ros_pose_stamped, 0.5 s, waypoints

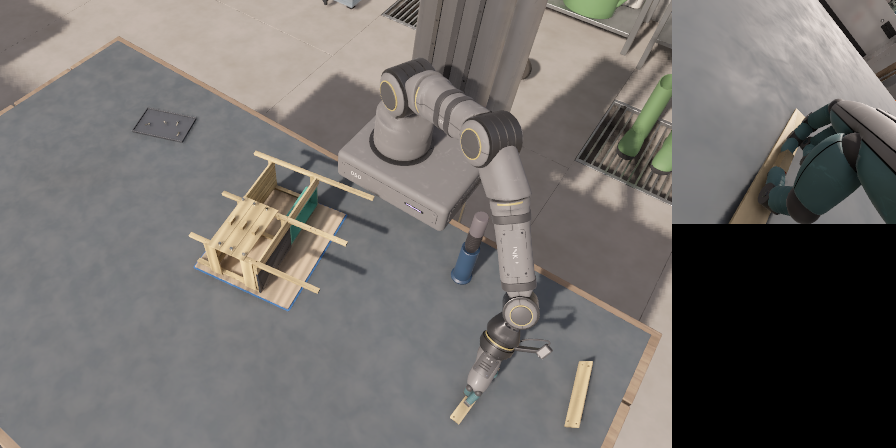R 406 420 2, 0 0 -100, 100 -6 0, 6, tips 15 26 90, 15 53 91, 5 38 53. Base. Camera 915 438 1138, -48 -35 -81, -60 80 1
pose: {position: {x: 0.4062, y: 0.4199, z: 0.0025}, orientation: {x: -0.728, y: -0.685, z: 0.000, w: 0.001}}
gripper: {position: 0.0065}
thumb: {thumb_x: 0.0147, thumb_y: 0.0261, thumb_z: 0.0901}
index: {index_x: 0.0154, index_y: 0.0527, index_z: 0.0908}
middle: {middle_x: 0.0052, middle_y: 0.0377, middle_z: 0.0530}
base: {forward: 0.0000, left: 0.0000, turn_left: 0.000}

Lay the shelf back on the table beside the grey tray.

pose: {position: {x: 0.4044, y: 0.4205, z: 0.0731}, orientation: {x: -0.728, y: -0.685, z: 0.000, w: 0.001}}
gripper: {position: 0.0000}
thumb: {thumb_x: 0.0152, thumb_y: 0.0305, thumb_z: 0.0887}
index: {index_x: 0.0154, index_y: 0.0476, index_z: 0.0888}
middle: {middle_x: 0.0052, middle_y: 0.0377, middle_z: 0.0529}
base: {forward: 0.0001, left: 0.0002, turn_left: 0.000}
